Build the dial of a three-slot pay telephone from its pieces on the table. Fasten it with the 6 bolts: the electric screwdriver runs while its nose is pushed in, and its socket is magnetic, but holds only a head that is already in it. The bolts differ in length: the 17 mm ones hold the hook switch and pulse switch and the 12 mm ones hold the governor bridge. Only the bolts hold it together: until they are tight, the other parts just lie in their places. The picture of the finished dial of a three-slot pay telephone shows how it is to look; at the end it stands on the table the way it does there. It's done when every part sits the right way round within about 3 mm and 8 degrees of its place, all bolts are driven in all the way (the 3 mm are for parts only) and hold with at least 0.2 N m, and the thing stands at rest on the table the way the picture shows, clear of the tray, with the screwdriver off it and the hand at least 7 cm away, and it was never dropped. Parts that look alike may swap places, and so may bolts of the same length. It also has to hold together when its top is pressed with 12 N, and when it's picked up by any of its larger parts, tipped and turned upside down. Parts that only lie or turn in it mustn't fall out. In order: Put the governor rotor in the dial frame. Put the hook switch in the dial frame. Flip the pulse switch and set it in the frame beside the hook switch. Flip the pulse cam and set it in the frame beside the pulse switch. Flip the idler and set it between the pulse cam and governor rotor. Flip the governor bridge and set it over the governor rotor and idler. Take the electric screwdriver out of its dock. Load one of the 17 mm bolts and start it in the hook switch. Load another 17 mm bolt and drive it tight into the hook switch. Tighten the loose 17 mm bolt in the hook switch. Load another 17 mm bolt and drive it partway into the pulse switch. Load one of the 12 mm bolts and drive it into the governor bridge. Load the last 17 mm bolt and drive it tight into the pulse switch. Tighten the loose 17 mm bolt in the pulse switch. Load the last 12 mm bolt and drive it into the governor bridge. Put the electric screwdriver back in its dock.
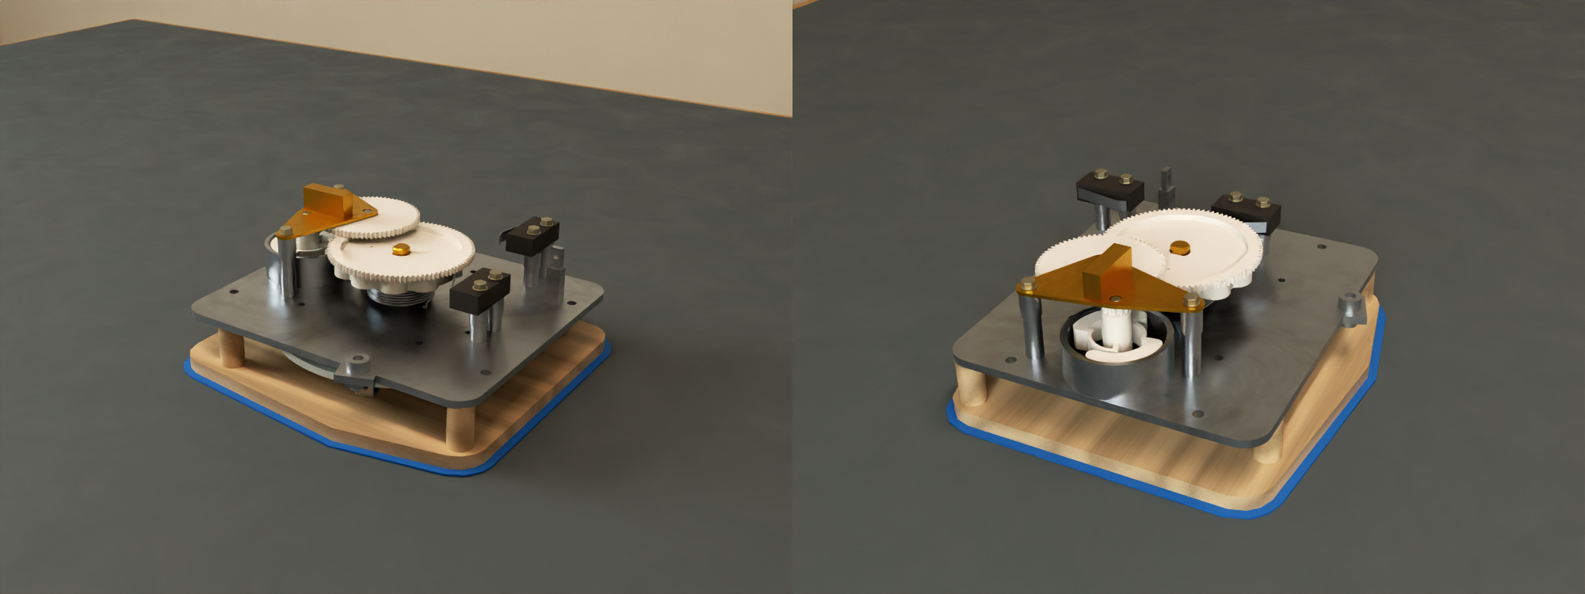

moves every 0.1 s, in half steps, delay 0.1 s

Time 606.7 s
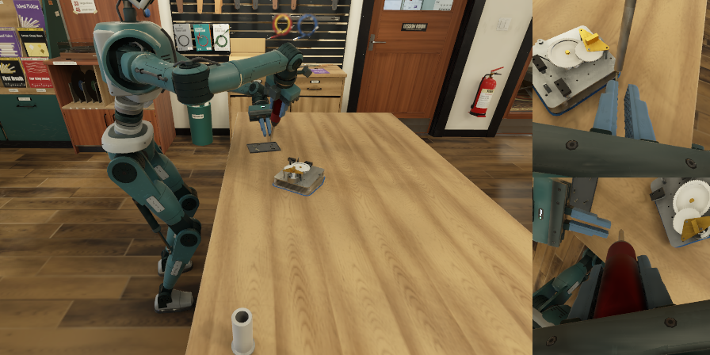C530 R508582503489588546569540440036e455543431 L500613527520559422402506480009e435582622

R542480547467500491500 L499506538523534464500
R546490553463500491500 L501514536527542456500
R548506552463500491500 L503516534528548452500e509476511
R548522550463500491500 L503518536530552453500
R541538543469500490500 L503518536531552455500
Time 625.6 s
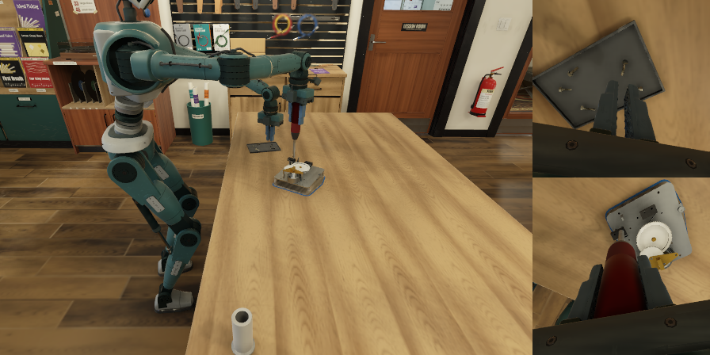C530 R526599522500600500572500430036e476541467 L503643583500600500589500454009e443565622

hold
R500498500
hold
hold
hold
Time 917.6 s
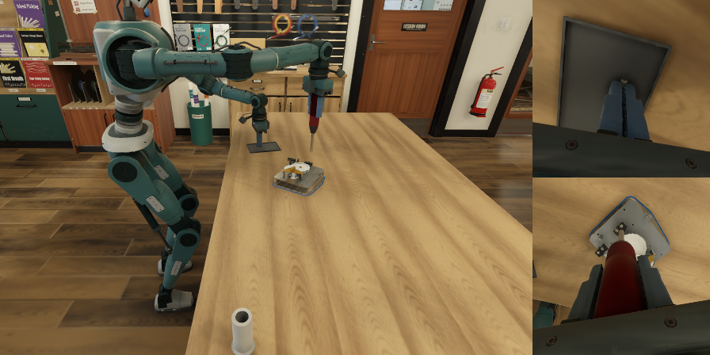C530 R542589516500600501552500414035e477539476 L490651585500600500475500597002e427589626

R460462503516492503500 L500470496498496500500
R442458503522488504500 L501464486492486499500
R426460504527486506500 L504462476484476499500
R412468505533484505500 L505462465478466500500
R406482503535484505500 L506466453472458502500
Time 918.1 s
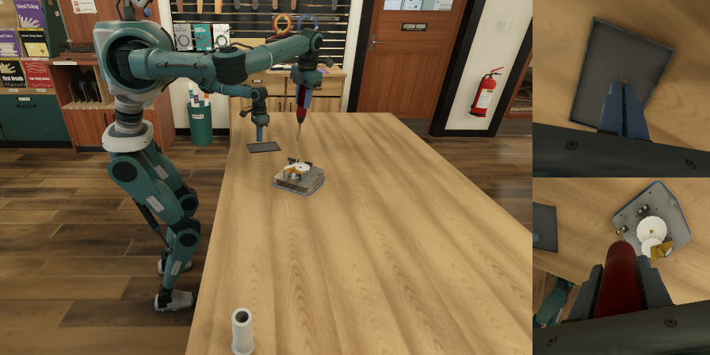C530 R528580516497598518559516421035e474538461 L491643581501600492463508593002e428587628

R406500503535484505500 L509470439466448503500
R410512503532484503500 L511472433460440505500
R424518504528486504500 L512470429459438509500
R442516503522490502500 L513470431457440513500
R464514503516494501500 L511470433457444517500
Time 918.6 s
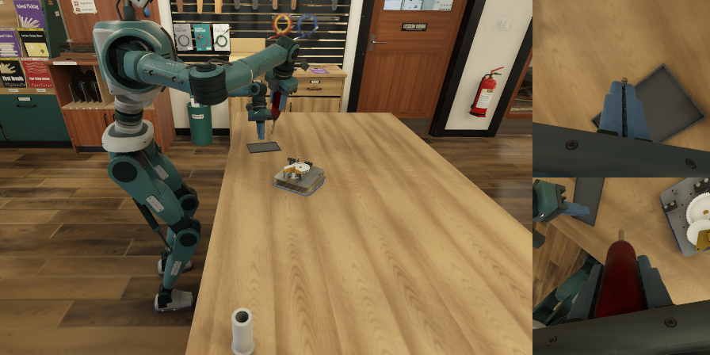C530 R506581517490590543568538437035e463545440 L494635565507592462424530557002e425593623

R480510502510496501500 L511470437457446519500
R490504501 L511468435456448524500e486524471
L511468437454450528500
L511468439456454530500
L510470443460460529500
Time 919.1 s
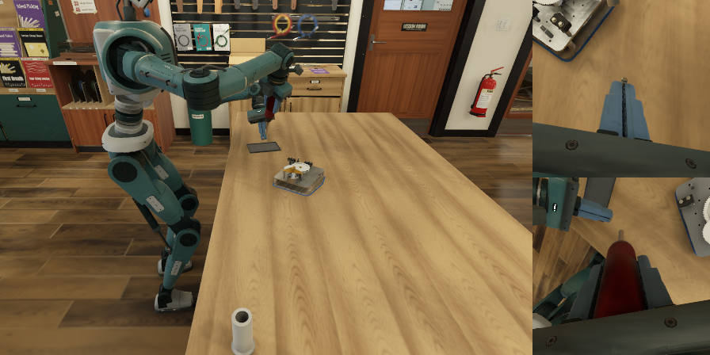C530 R502584517488587548569542441035e459548436 L497627548515574434403523503002e421599615

L508474451466468525500
L507480463471474520500
L504486476479482514500
L503492486489490509500
L502496494
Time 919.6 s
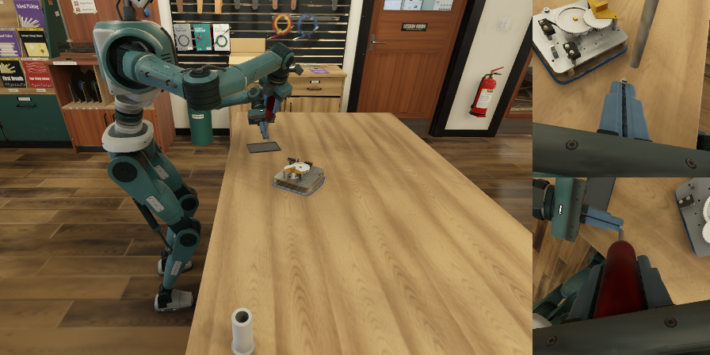C530 R502584517488587548569542441035e459548436 L499622538520558421403501476002e418603607

L500498498498500500500
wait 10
L500500500
hold
hold
L500500500
hold
hold
hold
hold
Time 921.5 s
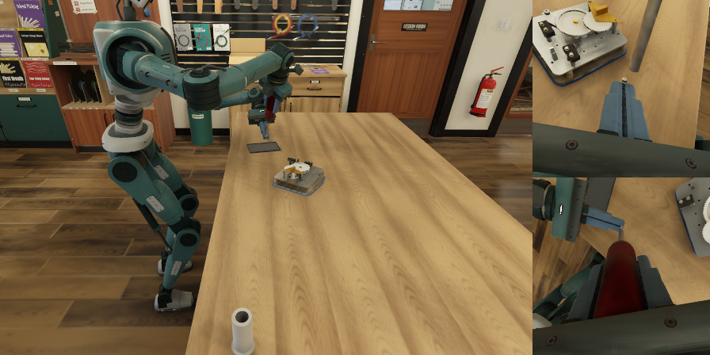C530 R502584517488587548569542441035e459548436 L499621538520557420403500476002e418604606

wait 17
L498498498
L496494494
L493490492
L493490492
L498490494
L500490496
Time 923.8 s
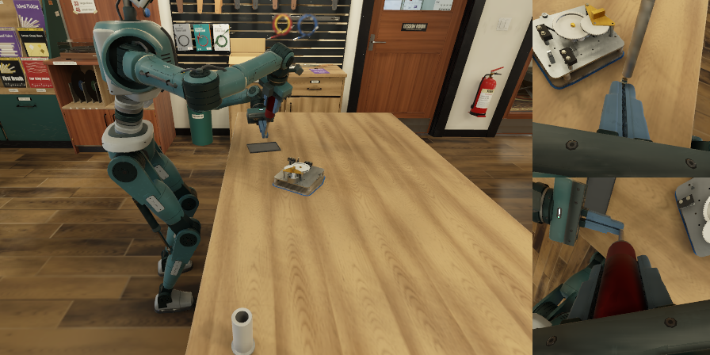C530 R502584517488587548569542441035e459548436 L498620536520557420403500476002e418604606

L502488496
L500490494
L501488492
L501486492
L501484492
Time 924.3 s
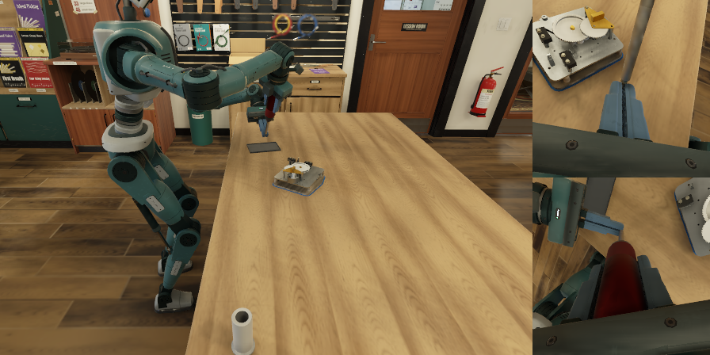C530 R503583517488587548569542441035e459548436 L498618536520558421403500476002e419603606

L501482492
L501484492
L502488494
hold
L500492496
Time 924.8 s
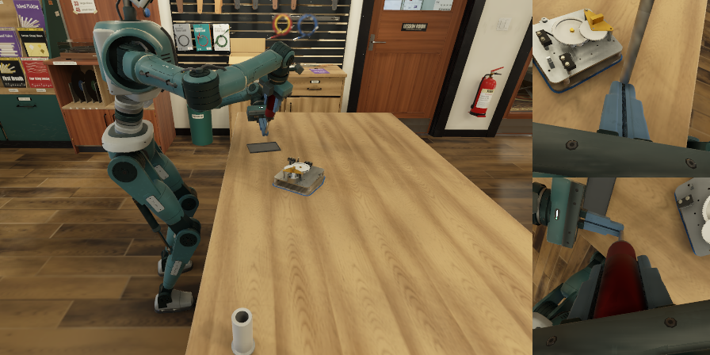C530 R503583517488587548569542441035e459548436 L498617535519558421403500476001e419603605

L500496498
L500502502
L500502502
hold
hold
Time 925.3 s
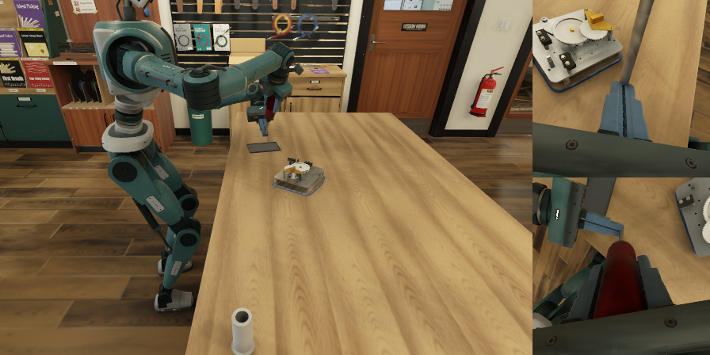C530 R502583517488587548569542441035e459548436 L498618535520558421403500476001e419603606

R500500500
hold
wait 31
L500500498500500500514
L500500498500500500509
hold
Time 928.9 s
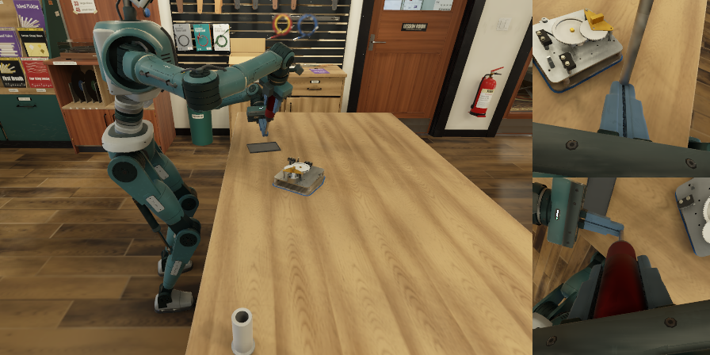C530 R502583517488587548569542441035e459548436 L498618535520558421403500476002e419603605

hold
L500498502
L500496504
L499494508
R500500498 L497488516
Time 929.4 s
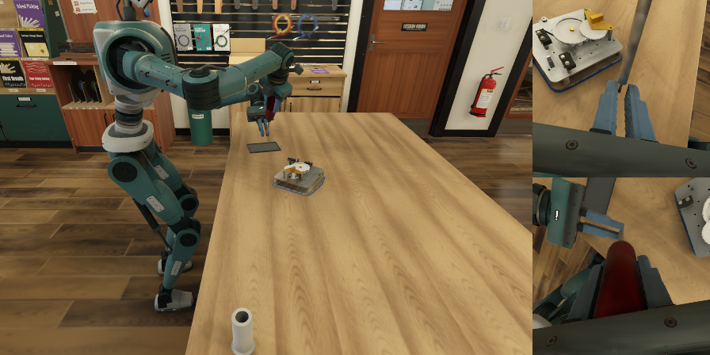C530 R502583517489587549569542441035e459548435 L498617536520558421403500476010e419603606

R504500496498500498500 L494484525500500498500
R509498485490500497500 L491484541506506494500
R516498473480500496500 L488486555511512489500
R529500456469500492500 L492488571519520480500
R537502441461500491500 L492496581526528474500
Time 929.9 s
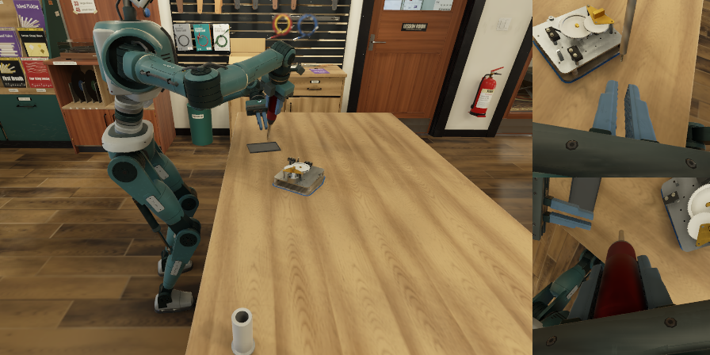C530 R505584513490592539570534437035e460547436 L496613545519560423402507482010e418603611

R539504437457500489500 L493502591534538467500
R537510441457500489500 L494506597539546463500
R532516449465500491500 L494508603541550463500
R525524460473500494500 L494512603539554465500
R514528475484500497500e504498506 L494512603540556469500
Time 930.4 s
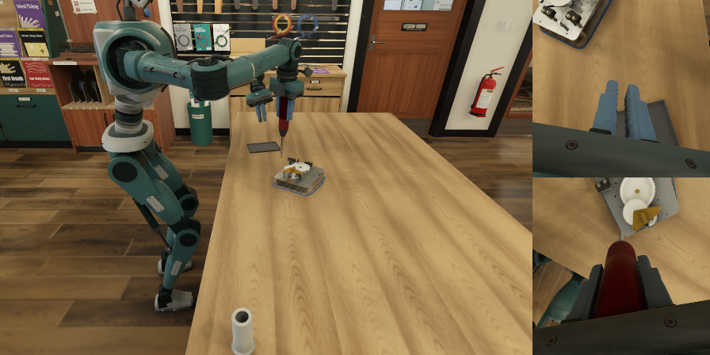C530 R514587499499600506572505430035e464543441 L494614570514578439410536525010e419596627

R505530490492500499500 L494512603540558471500e502456556
R502522498 L496510605538560475500
R500514500 L496508605536562477500
R500506500 L494510603537564481500
L494508603535566483500
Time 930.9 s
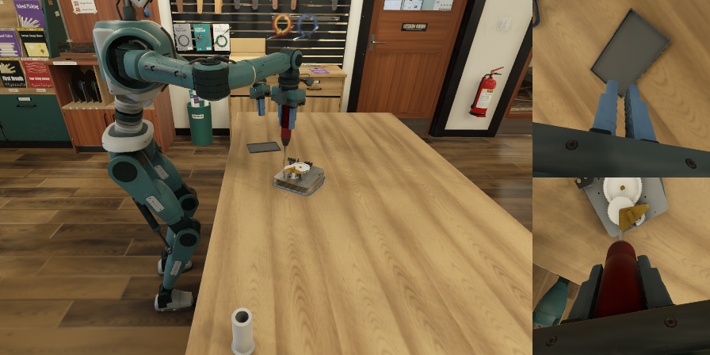C530 R516594496500600500572500430035e464543442 L493617597508592462448536577010e420585641

L494508605535568487500
L494508605533568491500
L494510597532564496500
L495514589528558498500
L496520573524548500500
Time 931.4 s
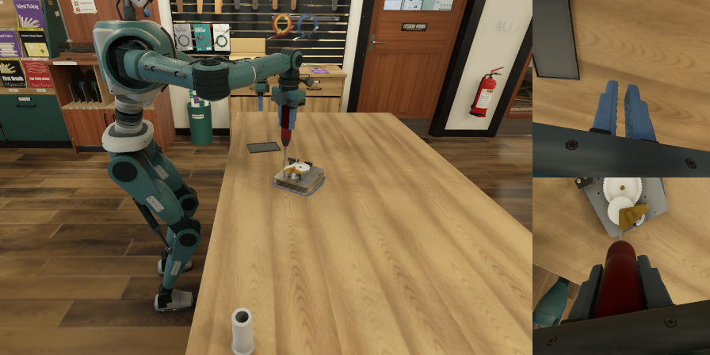C530 R516594496500600500572500430035e464543442 L491620623501599488504512599010e419576649

L496522556518536501500
L497520532510522499500
L499516516506512500500
L498512504
hold
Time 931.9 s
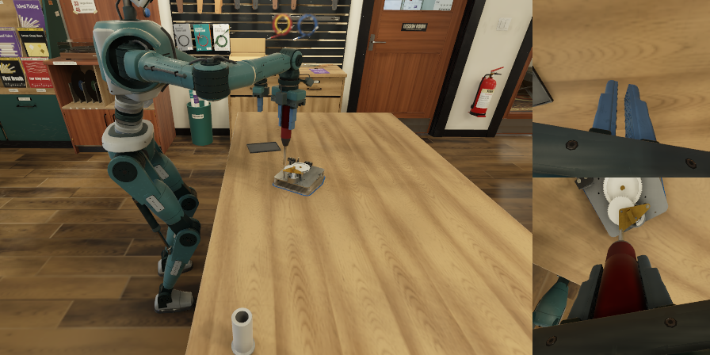C530 R516594496500600500572500430035e464543442 L491624633500600500528500596010e418574651

hold
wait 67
R498500500
R498502500
R500506500
R500506500
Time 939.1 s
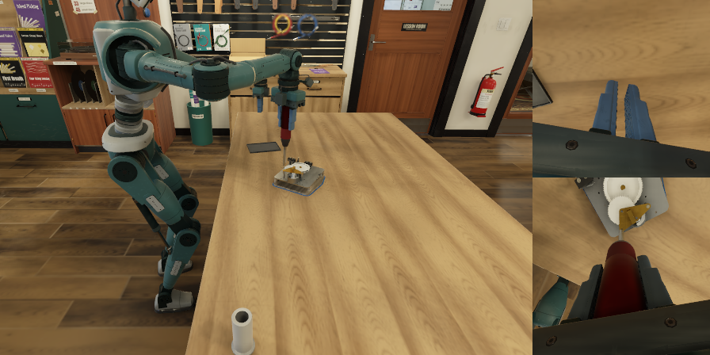C530 R515594496500600500572500430035e464543442 L491625633500600500528500596010e418574651

R500506500
R500504500
R500504500
R500504500
R498504500
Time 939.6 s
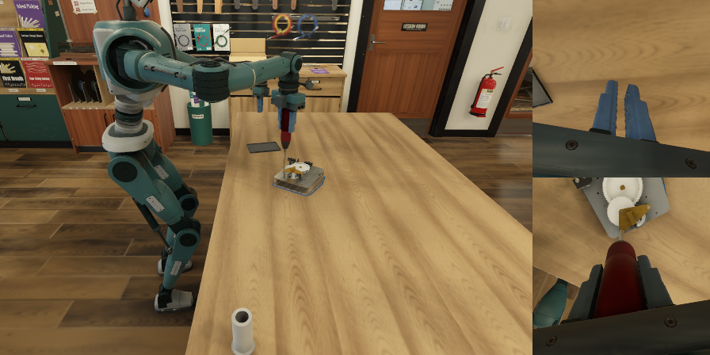C530 R516596496500600500572500430035e464544442 L491625633500600500528500596010e418574651

R498502500
hold
R500498500
hold
hold
hold
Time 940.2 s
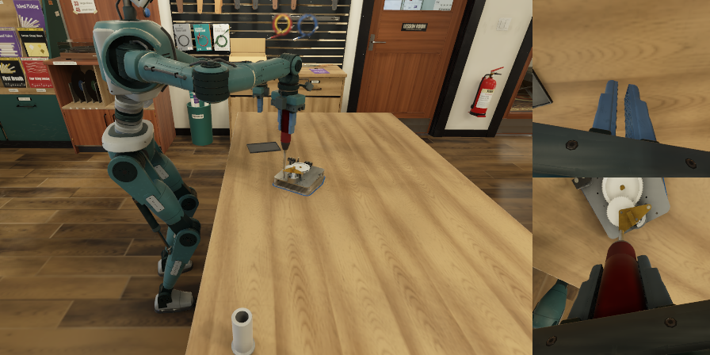C530 R515597496500600500572500430035e464545442 L491625633500600500528500596010e418574651

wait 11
R500502500
R500506500
R500508500
R500508500
R500512500
hold
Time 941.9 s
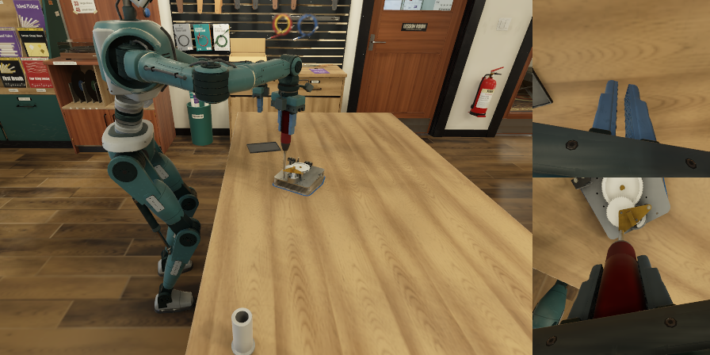C530 R516598496500600500572500430035e464545442 L490625633500600500528500596010e418574651

R498510500
hold
hold
hold
hold
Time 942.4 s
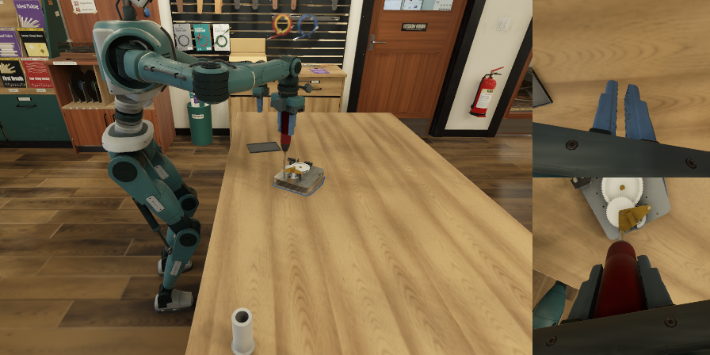C530 R515599496500600500572500430035e464545442 L490625633500600500528500596010e418574651

hold
hold
hold
hold
hold
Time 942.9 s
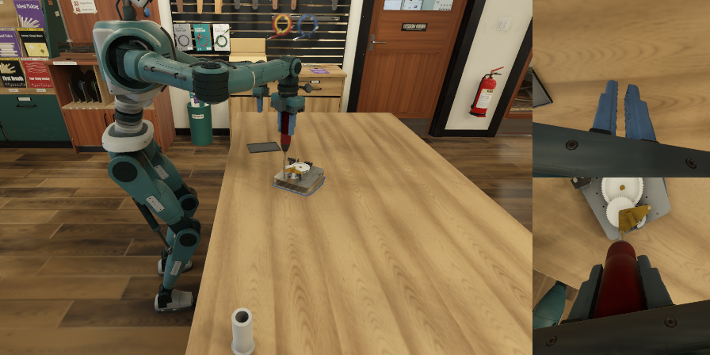C530 R515599496500600500572500430035e464545442 L490625633500600500528500596010e418574651

R500508500
hold
R498510500
hold
hold
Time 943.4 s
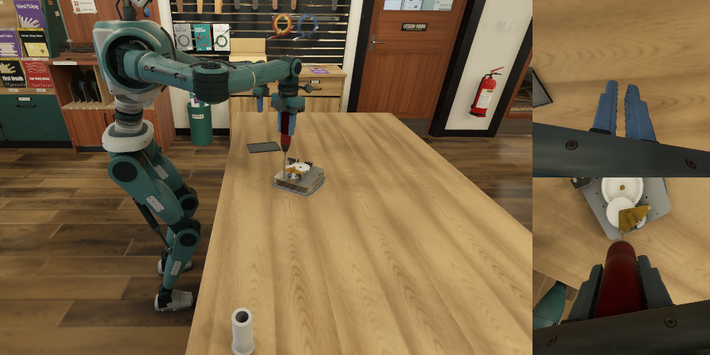C530 R515599496500600500572500430035e464545442 L490625633500600500528500596010e418574651

R500508500
hold
hold
hold
R500508500
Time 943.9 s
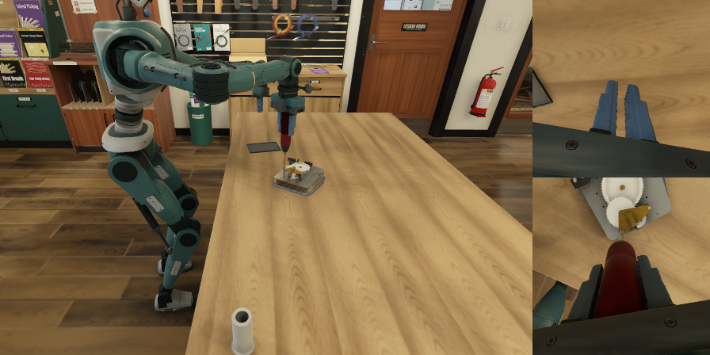C530 R515599496500600500572500430035e464545442 L490625633500600500528500596010e418574651

R500510500
hold
hold
hold
hold
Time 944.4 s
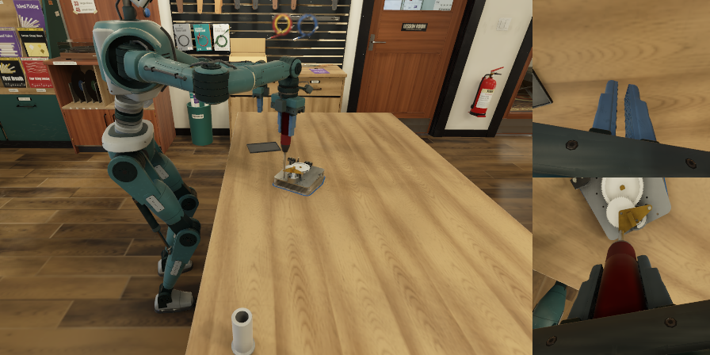C530 R516599496500600500572500430035e464546442 L490625633500600500528500596010e418574651

hold
hold
R500510498
hold
hold
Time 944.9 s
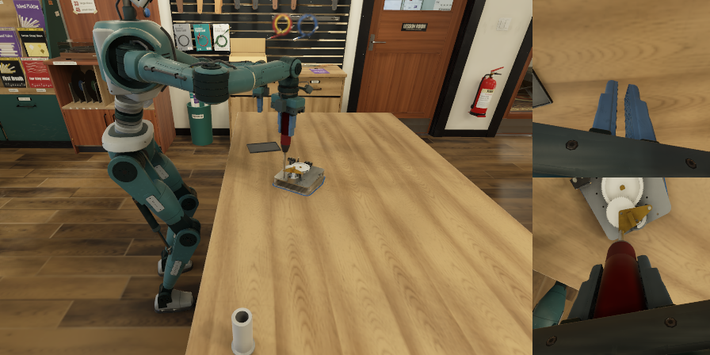C530 R516600496500600500572500430035e464546442 L490625633500600500528500596010e418574651

hold
R498510500
hold
hold
hold
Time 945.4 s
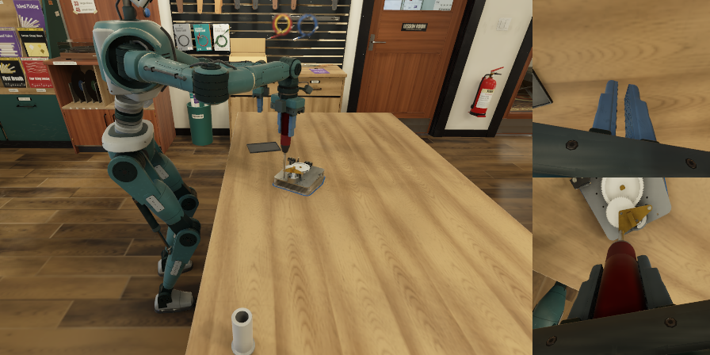C530 R515600496500600500572500430035e464546442 L490625633500600500528500596010e418574651

hold
R500510500
hold
hold
R498510500500500500500
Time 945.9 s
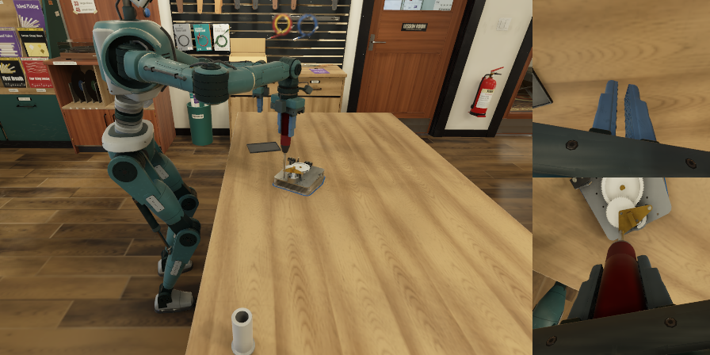C530 R515600496500600500572500430035e464546442 L490625633500600500528500596010e418574651

hold
R500510500
hold
hold
hold
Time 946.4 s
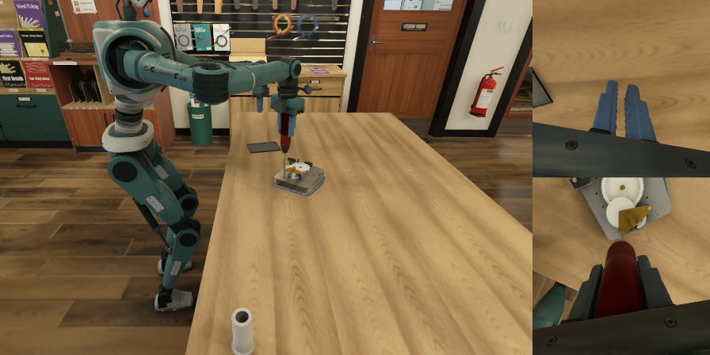C530 R515600496500600500572500430035e464546442 L490625633500600500528500596010e418574651

hold
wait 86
R500508498
R500504500
R500494500
R500480500
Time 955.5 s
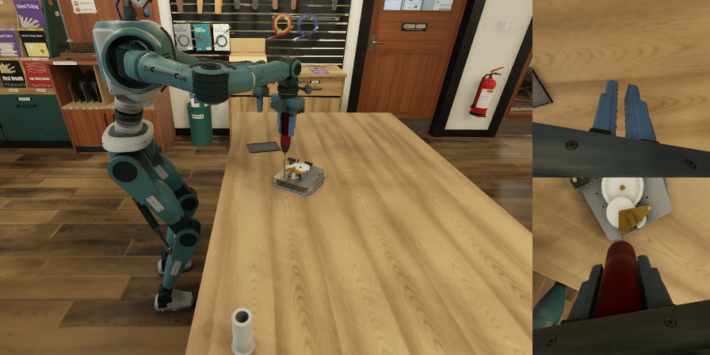C530 R515600496500600500572500430035e464546442 L490625633500600500528500596010e418574651

R498466500
R498446500
R500442496
R501442490500502500500
R502448476500506500500
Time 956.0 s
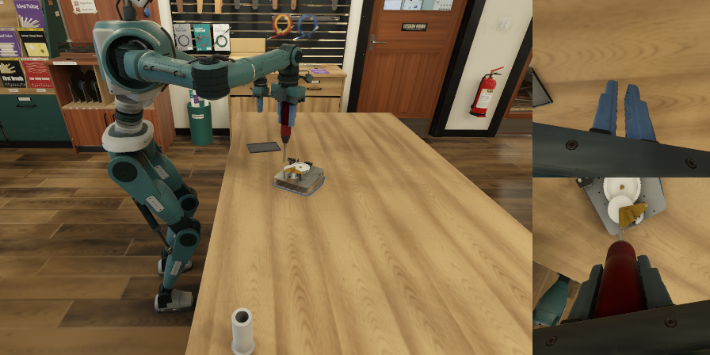C530 R515589496500600500572500430035e464543441 L490625633500600500528500596010e418574651

R503454458500508500500
R503468436500512500500
R504480417500514500500
R505488405500516500500
R506488399500518500500
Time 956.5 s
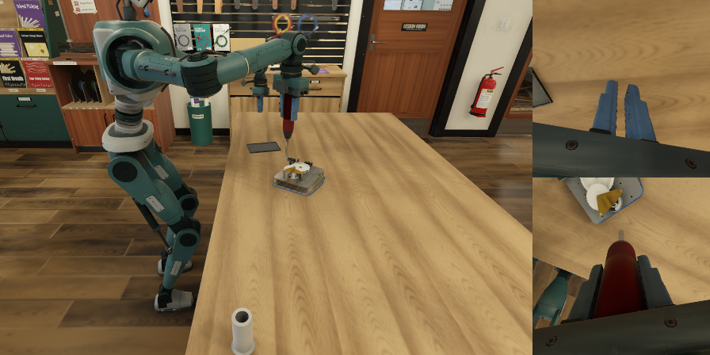C530 R516581481500600500565500424035e459539435 L491625633500600500528500596010e418574651

R506488399500518500500
R504490403498518500500
R504492403498518500500
R504490401500518500500
R504490397500518500500
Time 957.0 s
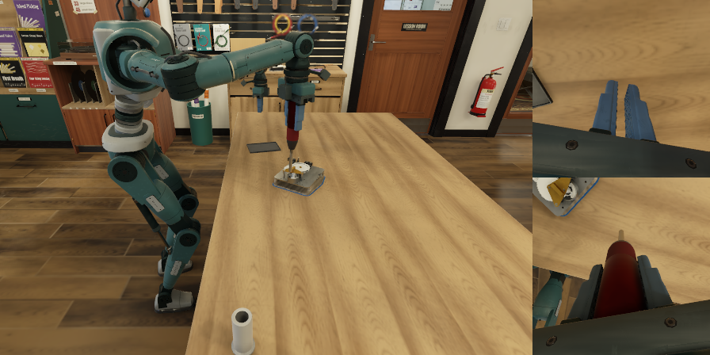C530 R518579455499600500551500414035e451539427 L491625633500600500528500596010e418574651

R504490395500518500500
R504492395498518500500
R504492395498518498500
R504492399500518498500
R504492401500518500500
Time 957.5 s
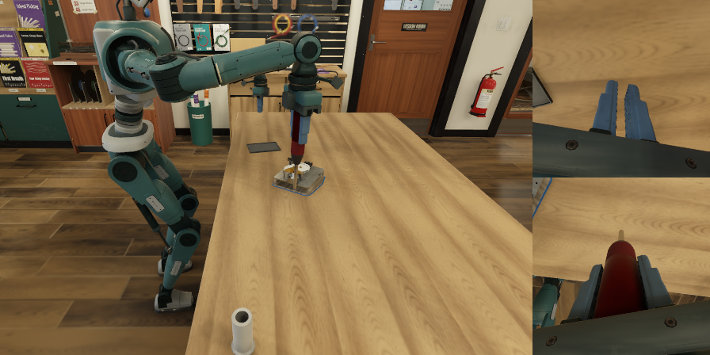C530 R519577428500600500537500407035e446539423 L491625633500600500528500596010e418574651

R503492411500516500500
R504492425498514500500
R504492444498510498500
R503494464498506500500
R500496480
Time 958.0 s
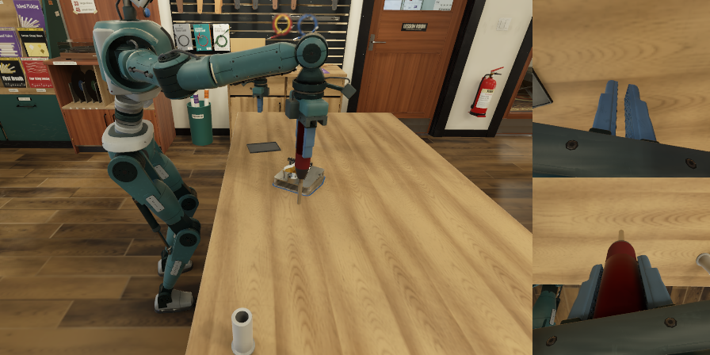C530 R520576408500600500525500403035e448537425 L491625633500600500528500596010e418574651

R500496494500502500500
R500496500
hold
hold
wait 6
B500497498
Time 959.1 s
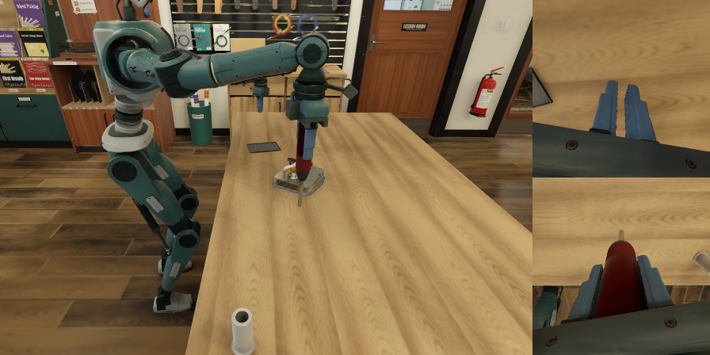C530 R520576406500600500524500403035e449537425 L491625633500600500528500596010e418574651

B499492493
B498485487
B497479481
B496473476
B495469473
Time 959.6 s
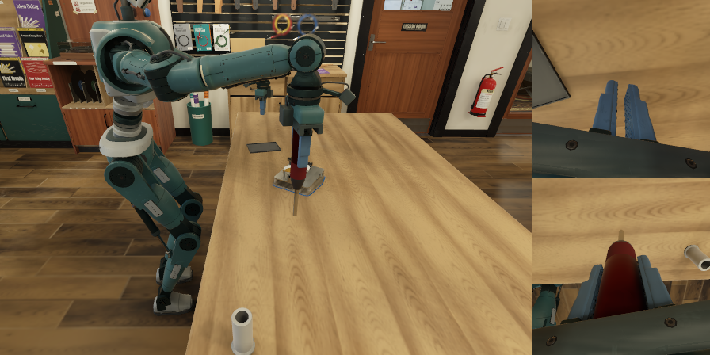C530 R515576394500600500520500402035e446537418 L495625622500600500532500595010e422574644

B495465470
B495464469
B495464469
B495466470
L500500502 B496469472
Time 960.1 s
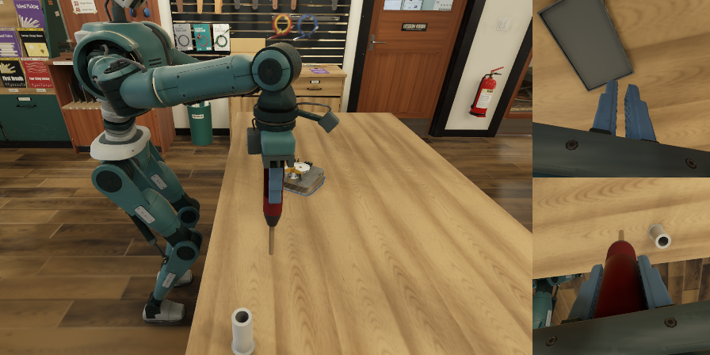C530 R499576361500600500509501400035e433537393 L505625590500600500542500591010e434574621

B496473476
B497478481
B498484487
B499492492
hold
